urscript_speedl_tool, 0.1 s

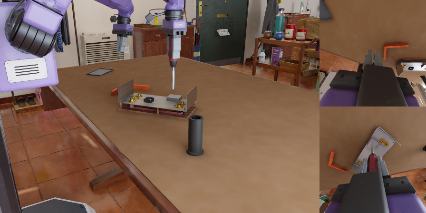R 47 188 1042, -1 100 0, 39 1 -92, 28. L -198 229 1430, -14 97 -21, 80 -1 -59, 9. Base. Camera 1155, -1 35 94, 100 2 0

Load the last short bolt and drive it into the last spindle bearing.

speedl(in_tool([0.030, 0.093, 0.033, -0.02, 0.06, 0.91]), a=5) # right
rq_move(255) # right
speedl(in_tool([-0.052, -0.126, -0.035, 0.06, 0.54, 0.44]), a=5) # left
rq_move(229) # left
set_base([0.000, 0.000, 0.00])
